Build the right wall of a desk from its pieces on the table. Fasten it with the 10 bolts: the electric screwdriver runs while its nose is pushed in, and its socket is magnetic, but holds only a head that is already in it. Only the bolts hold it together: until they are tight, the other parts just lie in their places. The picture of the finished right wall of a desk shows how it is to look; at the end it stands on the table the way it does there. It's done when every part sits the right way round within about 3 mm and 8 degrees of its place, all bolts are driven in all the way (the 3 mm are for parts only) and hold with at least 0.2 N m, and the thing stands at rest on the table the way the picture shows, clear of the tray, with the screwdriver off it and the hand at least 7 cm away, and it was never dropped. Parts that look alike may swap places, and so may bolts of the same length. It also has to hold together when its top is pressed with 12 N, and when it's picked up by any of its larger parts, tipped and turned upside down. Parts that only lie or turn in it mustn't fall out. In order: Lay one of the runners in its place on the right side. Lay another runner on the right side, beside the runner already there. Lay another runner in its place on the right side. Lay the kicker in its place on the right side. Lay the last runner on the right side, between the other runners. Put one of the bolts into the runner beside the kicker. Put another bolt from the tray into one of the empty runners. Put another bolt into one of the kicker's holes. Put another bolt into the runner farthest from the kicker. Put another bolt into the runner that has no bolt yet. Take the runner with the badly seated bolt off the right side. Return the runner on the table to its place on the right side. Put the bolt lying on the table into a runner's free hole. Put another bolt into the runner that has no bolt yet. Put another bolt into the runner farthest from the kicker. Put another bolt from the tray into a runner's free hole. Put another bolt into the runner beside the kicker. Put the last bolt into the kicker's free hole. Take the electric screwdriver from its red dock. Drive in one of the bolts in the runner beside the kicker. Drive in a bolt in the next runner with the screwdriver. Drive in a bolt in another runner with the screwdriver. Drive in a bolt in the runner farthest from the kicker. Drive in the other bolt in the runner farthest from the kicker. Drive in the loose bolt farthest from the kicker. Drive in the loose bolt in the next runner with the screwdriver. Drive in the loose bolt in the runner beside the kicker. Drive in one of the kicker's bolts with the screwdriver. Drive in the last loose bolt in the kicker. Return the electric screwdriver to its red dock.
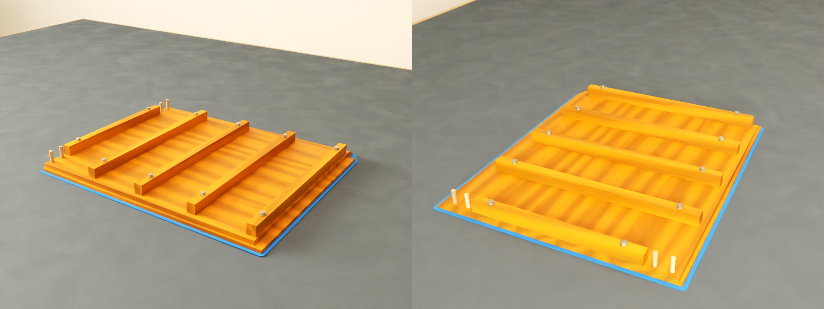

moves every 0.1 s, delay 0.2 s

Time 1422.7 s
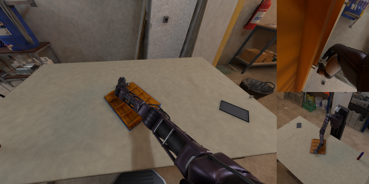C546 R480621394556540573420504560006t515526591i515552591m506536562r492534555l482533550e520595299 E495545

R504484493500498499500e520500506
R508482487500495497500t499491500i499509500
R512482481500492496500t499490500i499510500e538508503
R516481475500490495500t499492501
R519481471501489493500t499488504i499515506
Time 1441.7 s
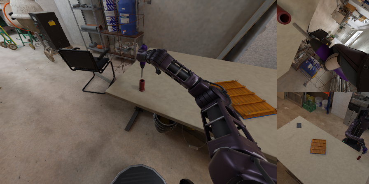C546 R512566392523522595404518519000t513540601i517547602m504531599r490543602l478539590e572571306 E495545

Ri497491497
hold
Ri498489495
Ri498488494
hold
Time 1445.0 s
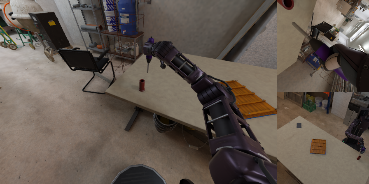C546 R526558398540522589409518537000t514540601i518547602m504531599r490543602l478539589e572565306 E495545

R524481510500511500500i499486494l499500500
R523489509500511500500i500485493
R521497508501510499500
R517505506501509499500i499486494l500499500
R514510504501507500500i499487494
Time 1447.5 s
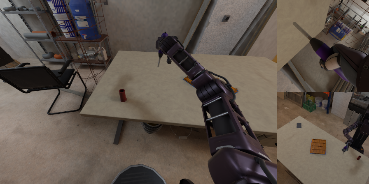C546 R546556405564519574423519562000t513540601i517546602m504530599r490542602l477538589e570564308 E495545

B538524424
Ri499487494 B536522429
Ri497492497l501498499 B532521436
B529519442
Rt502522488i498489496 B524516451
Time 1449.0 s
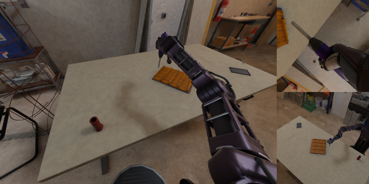C546 R546556405564519574423519562000t514540601i521546602m504530599r490542602l478539589e571564307 E495545

hold
Ri499485493
Ri499484492l501499500
Ri501483492l501500500
R499499499i501483491
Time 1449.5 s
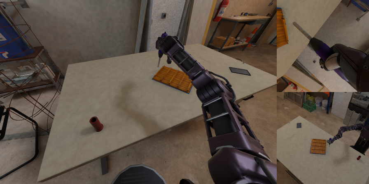C546 R546556405564519574423519562000t513540601i515547602m504530599r490542602l478538589e571564307 E495545

R500503500500501500500i498487494
R502507501500502500500t502523487i500486493l501499499
R505514504500504500500
R508520507501507500500i502482491l500498499
R511526508501508499500l500499500
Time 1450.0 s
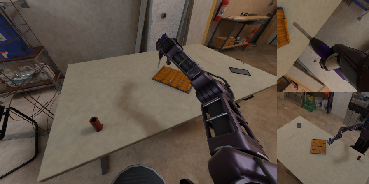C546 R547560406567518572426519564000t513540601i514547602m504530599r490542602l478538589e570565308 E495545

R513530508500509499500i501483491
R516531509501509499500i499487494m500498499
R517531509501508499500i498489495
R516527507500507499500
R513521505500506499500i499487494
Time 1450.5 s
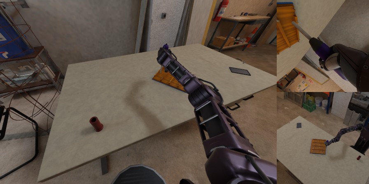C546 R556576412578516561437519575000t513540601i518546602m504530599r490542602l478539589e565572308 E495545

R509514503500504500500i500485493
R505508502500503500500
R501503500i498487494
R499499499
Ri499486493
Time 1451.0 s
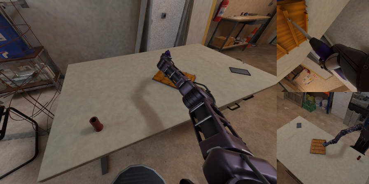C546 R561584414582515555443520580000t513540601i518547602m504530599r490542602l478539589e561574309 E495545

hold
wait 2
Ri500485493
hold
hold
Rt503523487i502482491
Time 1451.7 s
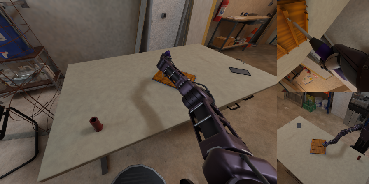C546 R561584414582515555443520580000t513540601i514547602m504530599r490542602l477538589e561574309 E495545

hold
Rm500498498
Ri499488494
Ri498490496
hold
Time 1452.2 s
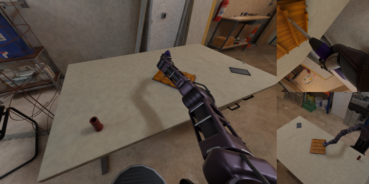C546 R561584414582515555443520580000t514540601i519545602m504530598r490542602l478539589e561574309 E495545

hold
Ri498487494
Ri498486493
Rm500499499
Ri500484492
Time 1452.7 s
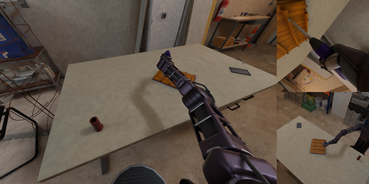C546 R561584414582515555443520580000t513541601i517547603m504530598r490542602l478539589e561574309 E495545

Ri502481491m500499500
Ri502481490
Ri501482491
Ri500485493
Ri499488494m500498499
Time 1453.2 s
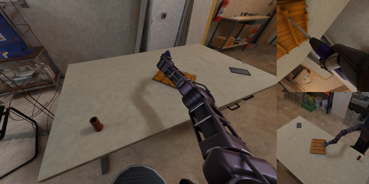C546 R561584414582515555443520580000t513540601i518546602m504530599r490542602l478539589e561574309 E495545

Ri499486493
Ri501483491l500499500
Ri497490496
Ri496494498
Rt502522488i497489496
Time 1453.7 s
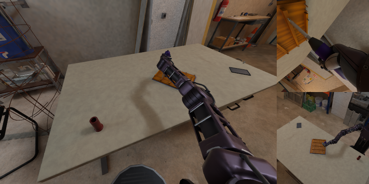C546 R561584414582515555443520580000t514541601i520546602m504530599r490542602l478539590e561574309 E495545

Rt502521488i498486494
Ri498485493
Ri499484492
hold
Ri501482491l501498499
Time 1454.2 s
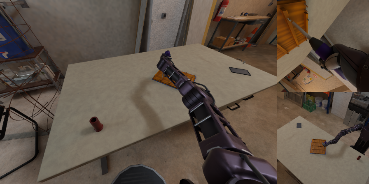C546 R561584414582515555443520580000t513541601i515547603m504530599r490542602l477539590e561574309 E495545

hold
hold
Ri499485493
Ri498486494
hold
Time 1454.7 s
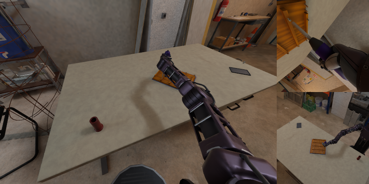C546 R561584414582515555443520580000t513541601i518546602m504530599r490542602l478538589e561574309 E495545

Ri500483492
Ri503480489r500499500l500499500
Ri502480489
Ri500483492
Rt503522488i499485493
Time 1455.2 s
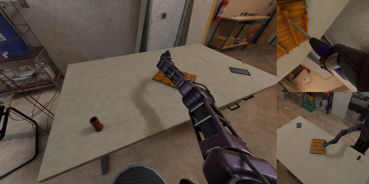C546 R561584414582515555443520580000t513541601i517546602m504530599r490541602l477539590e561574309 E495545

hold
Ri498486494
Ri495493498
Ri495493497
Ri498485493
Rt502520489i498483491
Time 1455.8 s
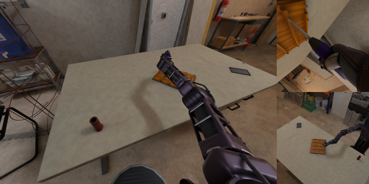C546 R561584414582515555443520580000t514542600i518548603m504530599r490541602l478539590e561574309 E495545

Ri499482491
Ri498484492
Ri498486494
Ri499484492
Ri497487494l501498499
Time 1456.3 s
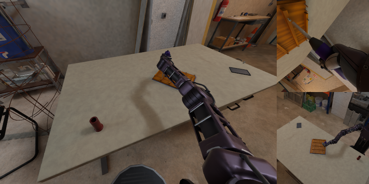C546 R561584414582515555443520580000t513542600i518547602m504530599r490541602l477539590e561574309 E495545

Ri495491496
Ri497487494
hold
Rt503520489i499483492
Ri501480490
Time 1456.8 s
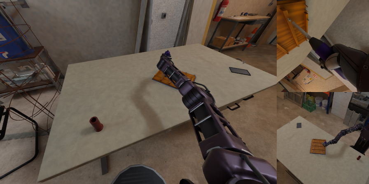C546 R561584414582515555443520580000t513542600i516548603m504530599r490541602l478538589e561574309 E495545

hold
Rt504521488i499483491
Ri499485492
Ri498485493
Ri499484492
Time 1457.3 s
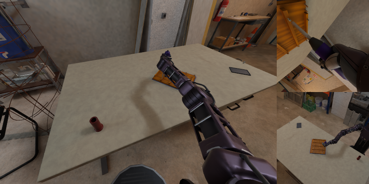C546 R561584414582515555443520580000t513542600i518546602m504530599r490541602l478538589e561574309 E495545

Rl500499500
Rt503520489i497486494
Ri499484492
Ri500482490
Rt504521488i502479489
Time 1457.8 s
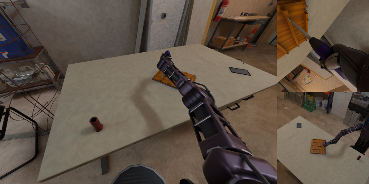C546 R561584414582515555443520580000t513542600i515548603m504530599r490541602l477539590e561574309 E495545

Ri500481490
Ri499484492
hold
Ri498485493
hold
hold
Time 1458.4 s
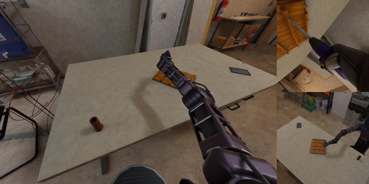C546 R561584414582515555443520580000t513542600i518547602m504530599r490541602l477539590e561574309 E495545

Rt503520489i496488494l500498499
Ri496488495
Ri497486494l501498499
Ri499482491
Ri498484492
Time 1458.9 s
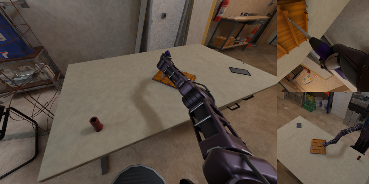C546 R561584414582515555443520580000t513543600i519547603m504530599r490541602l478538589e561574309 E495545

Ri496487494
Ri498484492
Ri501479489l500498500
Ri500481490
Ri498484492
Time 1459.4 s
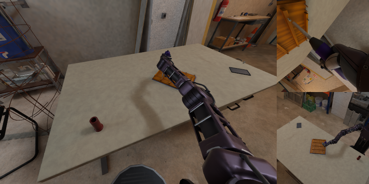C546 R561584414582515555443520580000t513543600i518547603m504530599r490541602l478538589e561574309 E495545

Rl501498499
Ri499483491
Ri498484492
hold
hold
Ri497485493
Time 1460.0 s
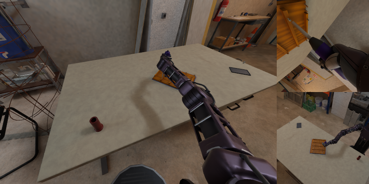C546 R561584414582515555443520580000t513543600i519546603m504530599r490541602l478538589e561574309 E495545

Ri497486493
hold
hold
Ri497485493
Ri497485492
hold
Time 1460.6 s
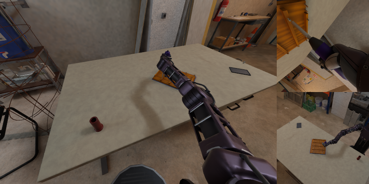C546 R561584414582515555443520580000t513543600i520546603m504530599r490541602l478538589e561574309 E495545

Ri496487494
Ri495490495
Ri495489495
Rt504519489i497484492
Ri499481490
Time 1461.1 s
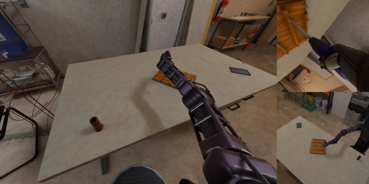C546 R561584414582515555443520580000t513543600i518548603m504530599r490541602l478538589e561574309 E495545

hold
Ri498483491
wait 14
Rl501498499
hold
hold
hold
hold
hold
hold
hold
Rl501499500
hold
hold
hold
hold
Rt505519489
hold
hold
Ri498483491
hold
hold
Ri498482491
hold
hold
Ri497484492
Ri497484492l502499499
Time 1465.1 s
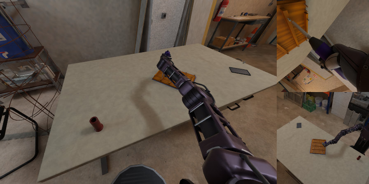C546 R561584414582515555443520580000t514544600i520546602m504530599r490541602l478538590e561574309 E495545

hold
Rl502498499
hold
Ri497483491
hold
Rl501499499
hold
hold
Rl501498500
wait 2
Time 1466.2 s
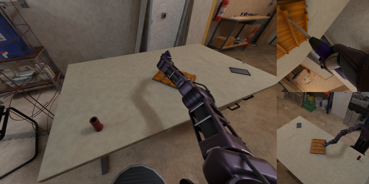C546 R561584414582515555443520580000t514544599i519547602m504530599r490541602l479538589e561574309 E495545

Rl501499499
Rl501500499
hold
Rl501499500
Rl501498499
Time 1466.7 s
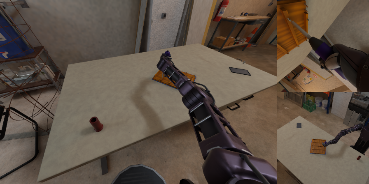C546 R561584414582515555443520580000t513544599i519546602m504530599r490541602l478538589e561574309 E495545

hold
Rl501499499
hold
Rm500498498
Rl501499500
Rl501498500
Rm500499499
Rm500499500l501499500
hold
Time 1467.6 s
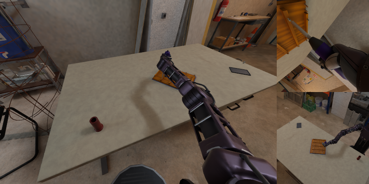C546 R561584414582515555443520580000t513544599i519546602m504529598r490541602l478538589e561574309 E495545

hold
hold
hold
hold
hold
hold
hold
hold
hold
hold
hold
hold
Rm500498499
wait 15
Rm500498498
hold
hold
hold
Ri497482490
hold
hold
hold
hold
hold
hold
hold
hold
hold
R499499499
R500501500m500499500
R500502500
R500503500
R499502500
R499501499
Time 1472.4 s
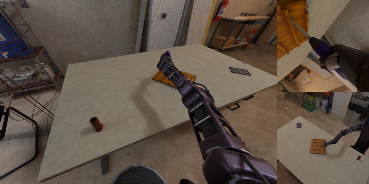C546 R561585414582515555443520580000t513544599i519546602m504530599r490541602l478538590e560574309 E495545

R499500499t506519489
hold
R499499498m500498498
R499499498
R499500499
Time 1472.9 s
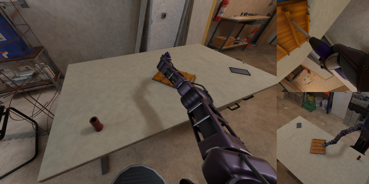C546 R561587415582515555443519580000t513544599i519546602m504530599r490541602l478538590e559575309 E495545

Rm500499499
R499499498m500499500
hold
hold
R499499499
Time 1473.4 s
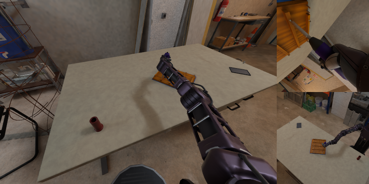C546 R561587415582515555443519580000t513544599i519546602m504530599r490541602l478538590e559575309 E495545

hold
hold
hold
hold
hold
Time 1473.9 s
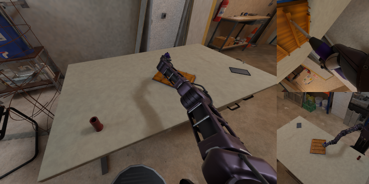C546 R561588415582515555443520580000t513544599i519546602m504530599r490541602l478538590e559575309 E495545

Rm500498498
hold
hold
Rm500499499
Rm500499500
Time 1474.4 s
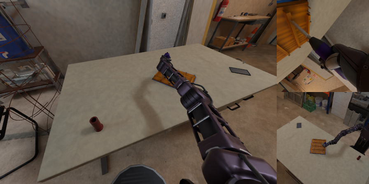C546 R561588415582515555443520580000t513544599i519546602m504529598r490541602l478538590e559575309 E495545

R499499498
hold
R499500499
Rl502499499
hold
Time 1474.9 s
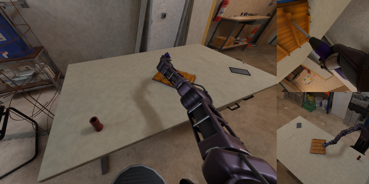C546 R561588415582515555443519580000t513544599i519546602m504530599r490541602l478538590e559575309 E495545

Rl502498499
R500499499
Rm500498498
hold
hold
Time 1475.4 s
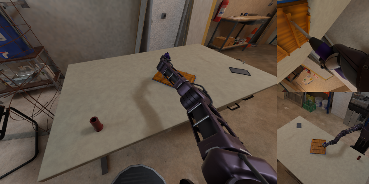C546 R562588415582515555443519580000t513544599i519546602m504530599r490541602l478538589e559575309 E495545

Rm500499499
hold
Rm500499500l501499499
hold
Re495508499
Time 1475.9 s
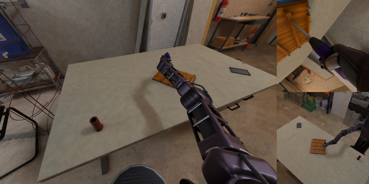C546 R562588415582515555443519580000t513544599i519546602m504529598r490541602l478538589e559575309 E495545

Rm500498499l501499500
hold
hold
hold
hold
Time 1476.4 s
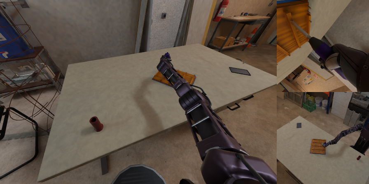C546 R562588415582515555443520580000t513544599i519546602m504529599r490541602l478538589e558577309 E495545

hold
hold
hold
hold
hold
